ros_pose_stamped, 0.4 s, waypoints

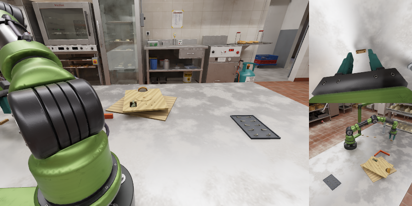R 342 476 40, 0 7 -100, -100 2 0, 46. Camera -174 -122 314, 90 -2 -43, -3 -100 -1
pose: {position: {x: 0.3418, y: 0.4760, z: 0.0397}, orientation: {x: -0.698, y: 0.715, z: 0.023, w: 0.024}}
gripper: {position: 0.0462}

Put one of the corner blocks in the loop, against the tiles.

pose: {position: {x: 0.3402, y: 0.4681, z: 0.0358}, orientation: {x: -0.698, y: 0.716, z: 0.000, w: -0.002}}
